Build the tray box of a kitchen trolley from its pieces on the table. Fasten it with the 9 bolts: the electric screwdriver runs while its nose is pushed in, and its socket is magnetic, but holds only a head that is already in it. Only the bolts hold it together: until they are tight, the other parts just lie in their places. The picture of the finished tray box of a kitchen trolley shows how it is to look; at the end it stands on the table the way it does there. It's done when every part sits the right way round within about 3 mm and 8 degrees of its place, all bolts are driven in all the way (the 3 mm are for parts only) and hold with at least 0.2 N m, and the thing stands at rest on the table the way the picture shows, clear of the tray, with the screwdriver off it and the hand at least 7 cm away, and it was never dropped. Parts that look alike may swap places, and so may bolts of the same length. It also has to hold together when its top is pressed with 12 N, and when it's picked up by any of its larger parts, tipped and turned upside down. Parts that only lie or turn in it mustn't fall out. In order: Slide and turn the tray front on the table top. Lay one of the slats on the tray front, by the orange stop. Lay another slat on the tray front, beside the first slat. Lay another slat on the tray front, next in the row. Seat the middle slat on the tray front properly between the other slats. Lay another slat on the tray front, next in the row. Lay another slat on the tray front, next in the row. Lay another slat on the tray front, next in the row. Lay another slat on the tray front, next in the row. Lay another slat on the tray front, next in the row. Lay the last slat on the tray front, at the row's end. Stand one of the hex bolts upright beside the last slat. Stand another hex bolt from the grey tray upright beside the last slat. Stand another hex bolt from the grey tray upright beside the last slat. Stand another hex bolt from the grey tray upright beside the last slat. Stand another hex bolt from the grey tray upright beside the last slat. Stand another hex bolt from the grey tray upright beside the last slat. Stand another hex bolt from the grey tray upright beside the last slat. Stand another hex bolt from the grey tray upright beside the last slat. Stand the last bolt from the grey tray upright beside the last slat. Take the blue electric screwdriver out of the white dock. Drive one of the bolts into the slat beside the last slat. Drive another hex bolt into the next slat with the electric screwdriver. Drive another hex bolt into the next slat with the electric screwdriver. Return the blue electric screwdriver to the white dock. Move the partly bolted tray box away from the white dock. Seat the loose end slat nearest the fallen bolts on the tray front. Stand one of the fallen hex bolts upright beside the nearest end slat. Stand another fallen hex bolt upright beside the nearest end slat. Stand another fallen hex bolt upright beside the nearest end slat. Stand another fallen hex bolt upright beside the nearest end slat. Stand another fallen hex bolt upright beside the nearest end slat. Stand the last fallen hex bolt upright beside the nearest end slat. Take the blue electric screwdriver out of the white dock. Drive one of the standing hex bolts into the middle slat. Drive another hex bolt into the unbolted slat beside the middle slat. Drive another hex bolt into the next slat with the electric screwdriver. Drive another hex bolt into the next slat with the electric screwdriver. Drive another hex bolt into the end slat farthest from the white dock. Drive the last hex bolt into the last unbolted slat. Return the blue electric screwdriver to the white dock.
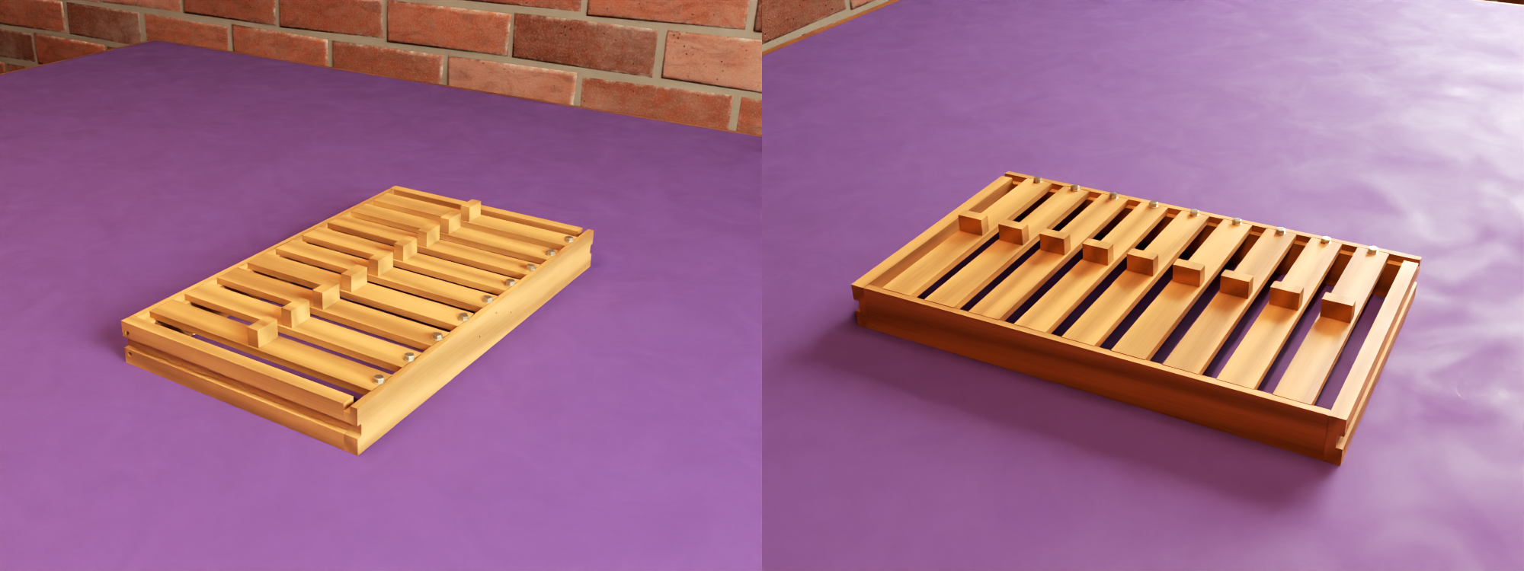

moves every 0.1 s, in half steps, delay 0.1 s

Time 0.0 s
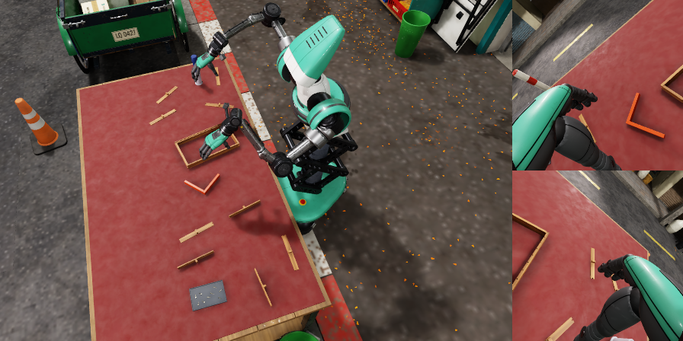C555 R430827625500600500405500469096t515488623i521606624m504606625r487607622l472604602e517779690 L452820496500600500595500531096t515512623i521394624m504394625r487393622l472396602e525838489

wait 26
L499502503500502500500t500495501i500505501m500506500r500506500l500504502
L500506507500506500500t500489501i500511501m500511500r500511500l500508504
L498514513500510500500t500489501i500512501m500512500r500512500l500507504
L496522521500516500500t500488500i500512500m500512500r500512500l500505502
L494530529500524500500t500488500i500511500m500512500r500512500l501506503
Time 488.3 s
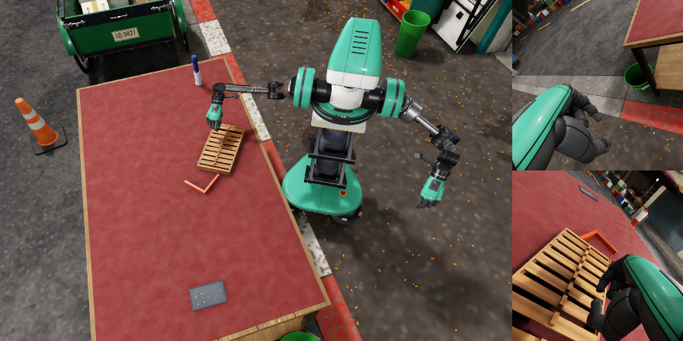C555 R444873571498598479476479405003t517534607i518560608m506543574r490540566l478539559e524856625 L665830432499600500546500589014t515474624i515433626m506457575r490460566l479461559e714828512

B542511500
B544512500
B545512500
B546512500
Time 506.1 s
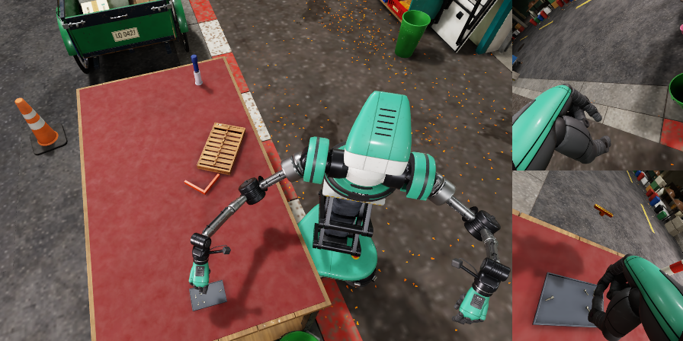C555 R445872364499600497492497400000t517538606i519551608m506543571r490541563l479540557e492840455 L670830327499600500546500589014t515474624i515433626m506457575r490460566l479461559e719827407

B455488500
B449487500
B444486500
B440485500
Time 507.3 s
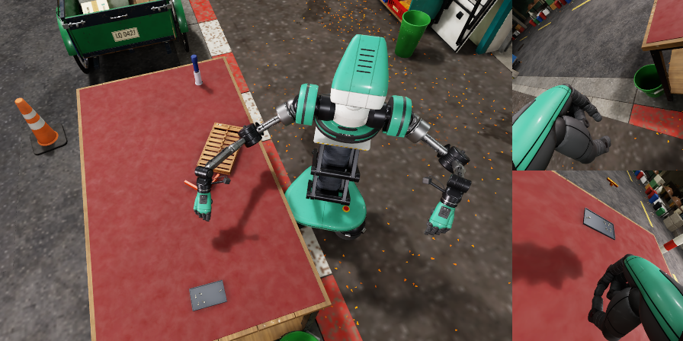C555 R442872445500600497492497400000t517538606i519551608m506543571r490541563l479540557e489840534 L666830408499600500546500589014t515474624i515433626m506457575r490460566l479461559e715827485

B440485500
B445486500
B451487500
B456489500
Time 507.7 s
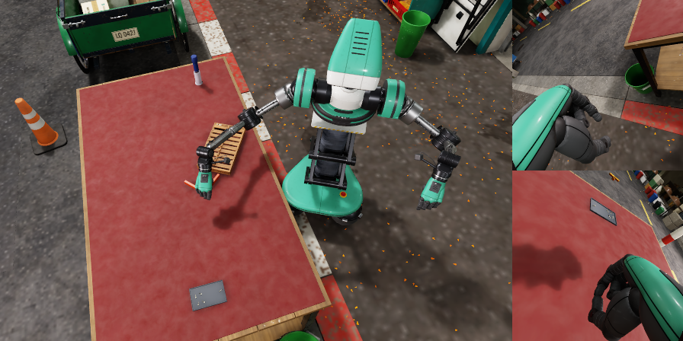C555 R441871471500600496492496400000t517538606i519551608m506543571r490541563l479540557e488840560 L665830434499600500546501589014t515474624i515433626m506457575r490460566l479461559e714827512

B463491500
B470492500
B478494500
B485496500
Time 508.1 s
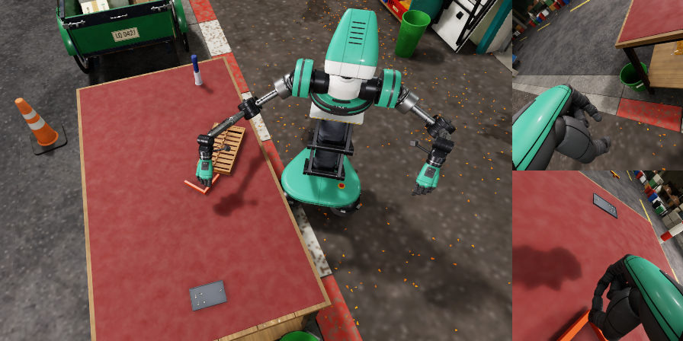C555 R440871486500600496492496400000t517538606i519551608m506543571r490541563l479540557e487840577 L665830450499600500546501589014t515474624i515433626m506457575r490460566l479461559e714827529

hold
hold
hold
hold
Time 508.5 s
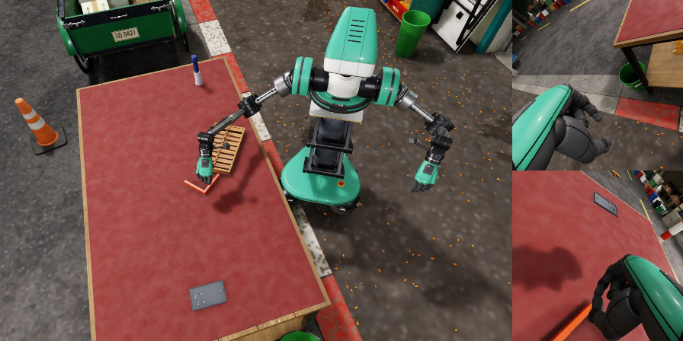C555 R440872489500600497492497400000t517538606i519551608m506543571r490541563l479540557e487840581 L665830452499600500546500589014t515474624i515433626m506457575r490460566l479461559e714827533

hold
hold
hold
hold
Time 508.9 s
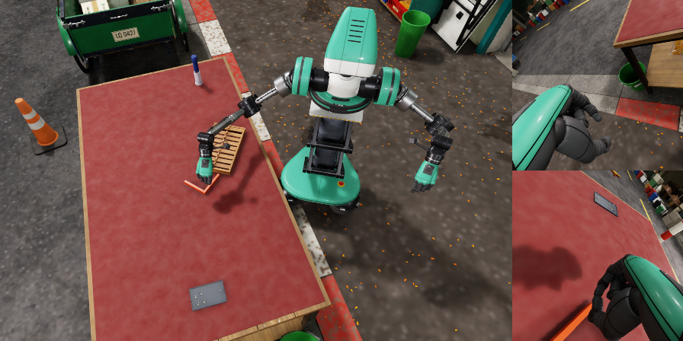C555 R440872489500600497492497400000t517538606i519551608m506543571r490541563l479540557e487840581 L665830452499600500546500589014t515474624i515433626m506457575r490460566l479461559e714827533

hold
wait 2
R501500502
R502500511
R502500524
